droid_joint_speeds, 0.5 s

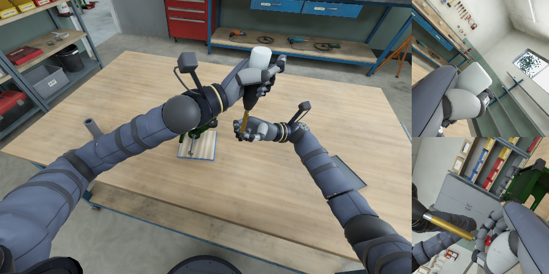R joints 34 23 -33 74 135 -82 11, 467 -42 250, -77 60 22, 62 79 0, 0, tips 18 38 107, 19 51 108, 6 45 63, -10 43 56, -22 41 51. L joints 51 25 -54 124 16 -31 128, 465 -112 443, -7 -99 8, -99 6 -15, 0, tips 37 -65 102, 20 -34 73, 5 -33 72, -8 -28 69, -21 -28 68. Torso joints 690. Base. Head 7 50. Camera 127 9 637, 64 8 -77, 12 -99 0

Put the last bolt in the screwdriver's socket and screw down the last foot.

[0.01, 0.00, 0.00, 0.00, 0.00, 0.00, 0.01, 1.00, 0.000, 0.000, 0.000, 0.000, 0.000, 0.000, 0.000, 0.000, 0.000, 0.000, 0.000, 0.000, 0.000, 0.000, 0.000, 0.00, 0.00, 0.00, 0.00, 0.00, 0.00, 0.00, 1.00, 0.000, 0.000, 0.000, -0.001, 0.000, -0.002, 0.000, 0.000, 0.000, 0.000, 0.000, 0.000, 0.001, 0.000, 0.002, 0.000, 0.000, 0.000, 0.000, 0.00, 0.00]
